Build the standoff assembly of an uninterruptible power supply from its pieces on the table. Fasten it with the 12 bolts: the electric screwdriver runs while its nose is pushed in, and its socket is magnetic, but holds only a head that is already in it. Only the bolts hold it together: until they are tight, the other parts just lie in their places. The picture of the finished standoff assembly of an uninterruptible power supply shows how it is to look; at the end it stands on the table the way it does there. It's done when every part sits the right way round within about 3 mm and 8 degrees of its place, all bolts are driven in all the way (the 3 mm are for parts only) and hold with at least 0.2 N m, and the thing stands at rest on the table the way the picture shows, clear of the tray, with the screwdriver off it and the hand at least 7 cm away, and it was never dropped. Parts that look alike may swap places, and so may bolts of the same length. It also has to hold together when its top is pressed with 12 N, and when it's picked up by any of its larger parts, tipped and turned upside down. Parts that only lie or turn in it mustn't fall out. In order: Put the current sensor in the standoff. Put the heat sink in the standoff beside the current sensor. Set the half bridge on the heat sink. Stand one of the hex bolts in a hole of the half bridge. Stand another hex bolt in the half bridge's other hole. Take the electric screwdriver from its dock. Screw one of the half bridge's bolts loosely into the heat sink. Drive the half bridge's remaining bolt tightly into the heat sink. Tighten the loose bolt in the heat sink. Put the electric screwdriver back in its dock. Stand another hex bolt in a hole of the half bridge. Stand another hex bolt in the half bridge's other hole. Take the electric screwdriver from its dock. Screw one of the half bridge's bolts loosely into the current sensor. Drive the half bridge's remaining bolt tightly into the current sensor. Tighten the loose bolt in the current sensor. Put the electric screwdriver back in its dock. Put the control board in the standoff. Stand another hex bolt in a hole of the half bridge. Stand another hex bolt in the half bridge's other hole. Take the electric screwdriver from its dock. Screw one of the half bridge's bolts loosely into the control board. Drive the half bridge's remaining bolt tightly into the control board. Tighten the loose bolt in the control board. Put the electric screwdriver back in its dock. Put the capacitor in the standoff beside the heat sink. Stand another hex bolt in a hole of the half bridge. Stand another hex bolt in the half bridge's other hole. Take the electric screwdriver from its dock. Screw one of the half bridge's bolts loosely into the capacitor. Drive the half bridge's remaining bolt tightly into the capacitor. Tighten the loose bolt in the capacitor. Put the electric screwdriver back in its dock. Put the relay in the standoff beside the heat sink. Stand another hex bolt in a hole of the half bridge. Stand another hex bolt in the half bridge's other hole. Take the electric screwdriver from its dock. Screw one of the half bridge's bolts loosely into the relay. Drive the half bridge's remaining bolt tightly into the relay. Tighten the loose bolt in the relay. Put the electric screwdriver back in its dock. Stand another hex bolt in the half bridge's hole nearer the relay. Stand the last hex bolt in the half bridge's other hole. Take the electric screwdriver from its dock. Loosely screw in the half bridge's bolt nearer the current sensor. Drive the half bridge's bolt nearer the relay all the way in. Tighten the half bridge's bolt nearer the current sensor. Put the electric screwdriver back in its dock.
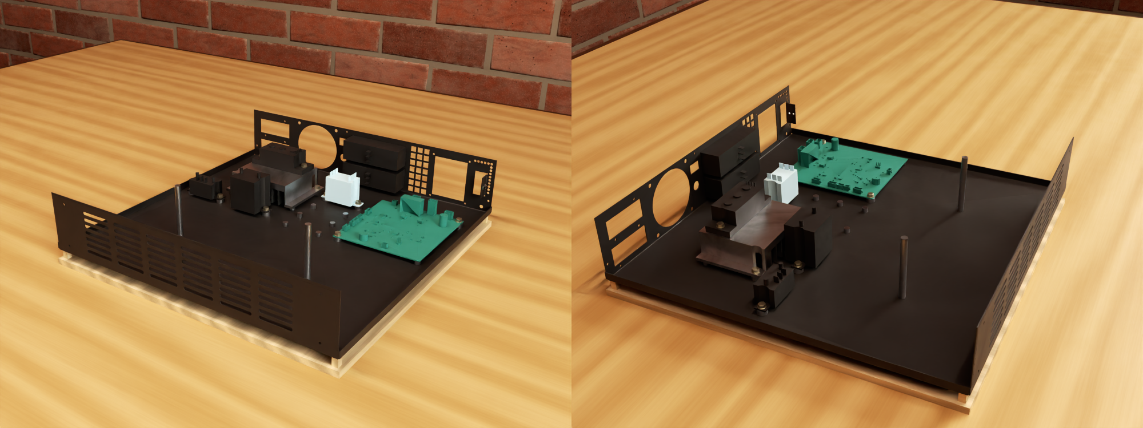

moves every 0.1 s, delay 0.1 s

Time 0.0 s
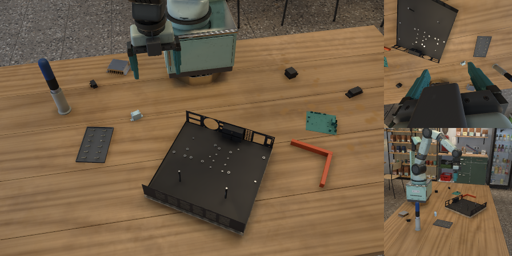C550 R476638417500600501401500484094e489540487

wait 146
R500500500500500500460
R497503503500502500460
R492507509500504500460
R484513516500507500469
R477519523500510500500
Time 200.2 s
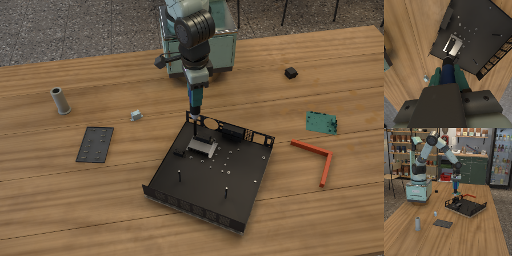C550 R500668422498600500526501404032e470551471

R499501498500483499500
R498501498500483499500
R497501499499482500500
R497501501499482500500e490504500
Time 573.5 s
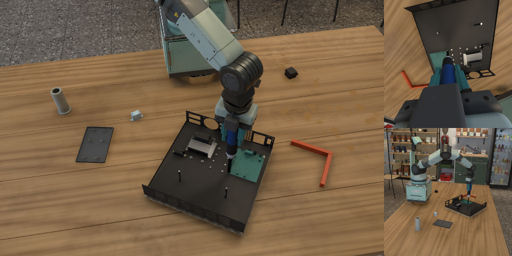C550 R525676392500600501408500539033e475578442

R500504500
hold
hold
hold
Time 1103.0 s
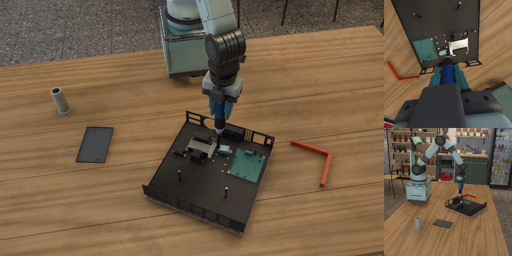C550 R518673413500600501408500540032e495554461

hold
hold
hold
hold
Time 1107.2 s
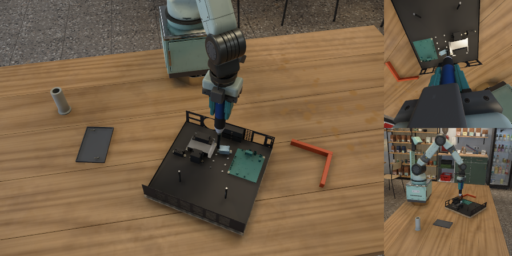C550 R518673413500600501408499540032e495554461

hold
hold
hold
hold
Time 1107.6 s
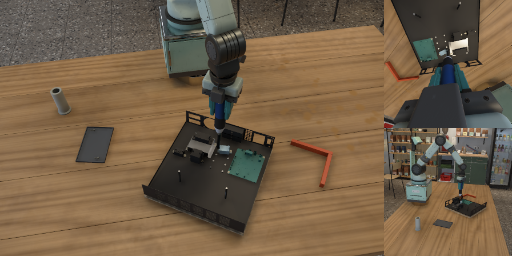C550 R518673413500600501408499540032e495554461

hold
hold
hold
hold
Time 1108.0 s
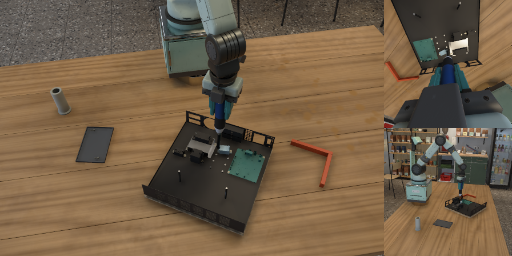C550 R518673413500600501408499540032e495554461

hold
hold
hold
hold
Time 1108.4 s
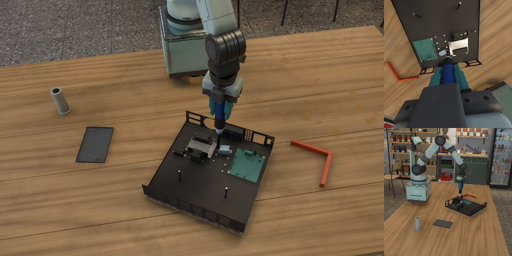C550 R518673413500600501408499540032e495554461

hold
hold
hold
hold
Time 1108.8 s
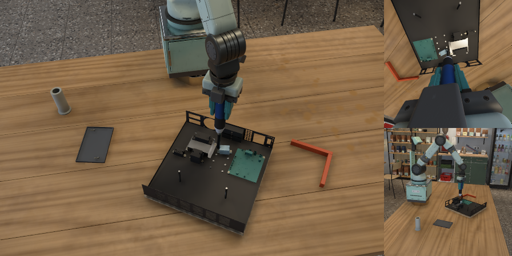C550 R518673413500600501408500540032e495554461

hold
hold
hold
hold
hold
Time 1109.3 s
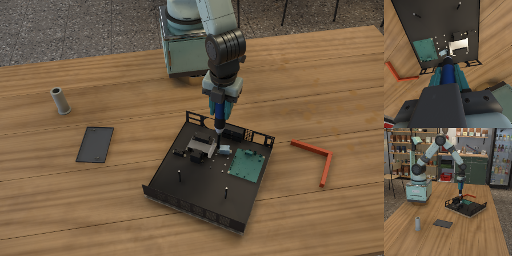C550 R518673413500600501408499540032e495554461

hold
hold
hold
hold
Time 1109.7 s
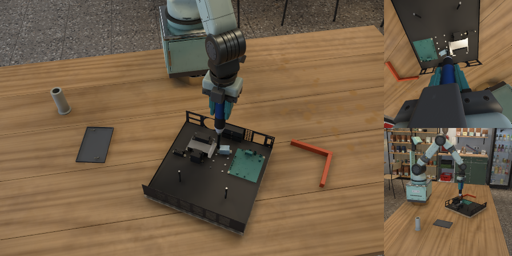C550 R518673413500600501408499540032e495554461

hold
hold
hold
hold
hold
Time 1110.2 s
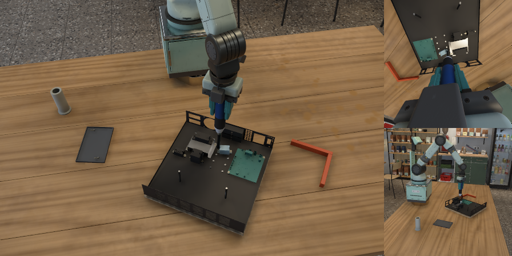C550 R518673413500600501408499540032e495554461

hold
hold
hold
hold
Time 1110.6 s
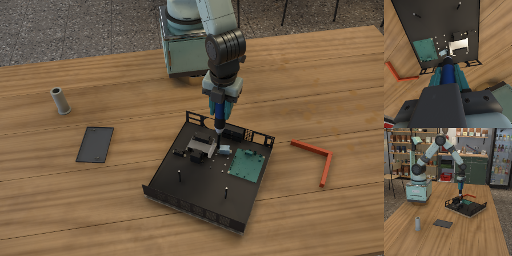C550 R518673413500600501408499540032e495554461

hold
hold
hold
hold
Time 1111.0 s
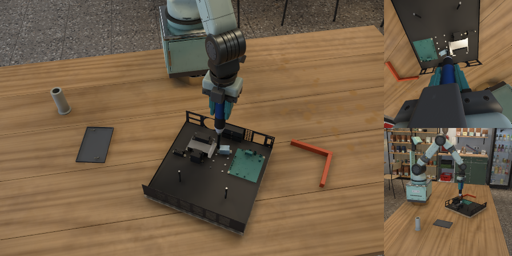C550 R518673413500600501408499540032e495554461

hold
hold
hold
hold
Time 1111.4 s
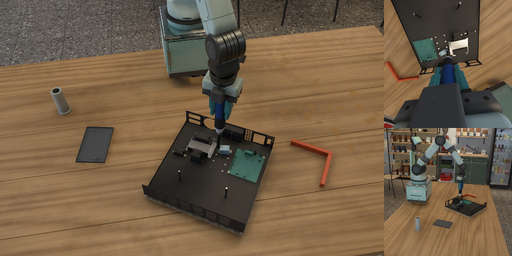C550 R518673413500600501408499540032e495554461

hold
hold
hold
hold
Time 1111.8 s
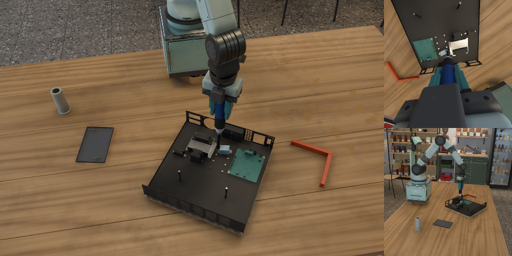C550 R518673413500600501408499540032e495554461

hold
hold
hold
hold
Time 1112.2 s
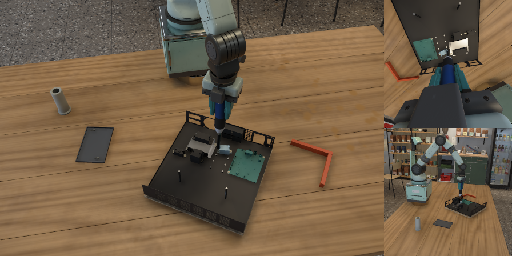C550 R518673413500600501408500540032e495554461

hold
hold
hold
hold
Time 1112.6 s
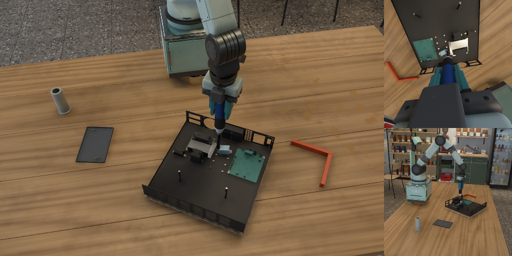C550 R518673413500600501408499540032e495554461

hold
hold
hold
hold
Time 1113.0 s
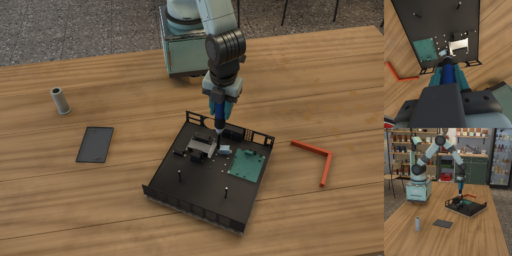C550 R518673413500600501408499540032e495554461

hold
hold
hold
hold
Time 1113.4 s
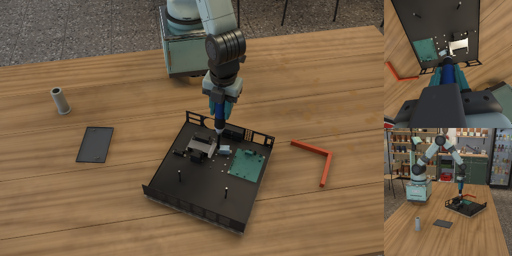C550 R518673413500600501408499540032e495554461

hold
hold
hold
hold
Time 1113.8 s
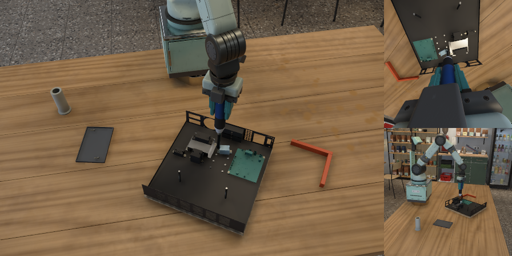C550 R518673413500600501408500540032e495554461

hold
hold
hold
hold
